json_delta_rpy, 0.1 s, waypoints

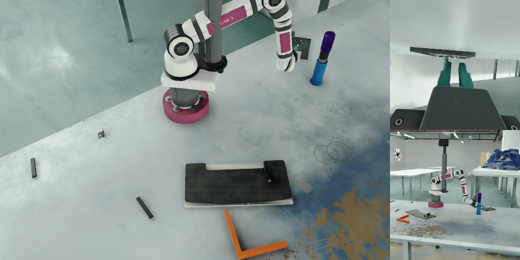R -381 373 29, -91 15 -38, -16 -99 0, 13. Camera 812 264 857, -63 -18 -76, -21 98 -6

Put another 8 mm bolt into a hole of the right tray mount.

{"arm": {"position": {"x": -0.4, "y": 0.2, "z": -1.8}, "rotation": {"roll": 0.2, "pitch": -0.2, "yaw": 0.4}}}
